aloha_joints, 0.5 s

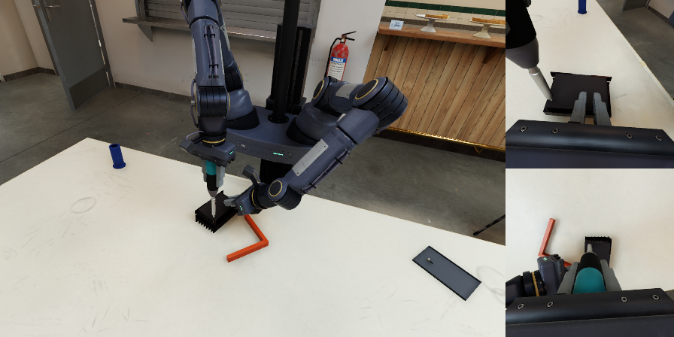R joints -28 43 -10 92 -16 52 43, 486 -53 948, 2 0 -100, -19 -98 0, 33. L joints 13 66 18 95 24 40 52, 427 -26 829, -23 -78 -58, -96 29 0, 11. Torso joints 542. Base. Camera 1037 223 1420, -78 -24 -57, -33 94 6
[0.223, 1.153, 0.316, 1.652, 0.417, 0.695, 0.907, 0.10, -0.494, 0.759, -0.167, 1.613, -0.286, 0.900, 0.745, 0.30, 0.542, 0.000, 0.000, 0.000]

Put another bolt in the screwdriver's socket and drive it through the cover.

[0.222, 1.153, 0.316, 1.652, 0.417, 0.695, 0.907, 0.10, -0.493, 0.763, -0.168, 1.621, -0.288, 0.886, 0.747, 0.00, 0.542, 0.000, 0.000, 0.000]
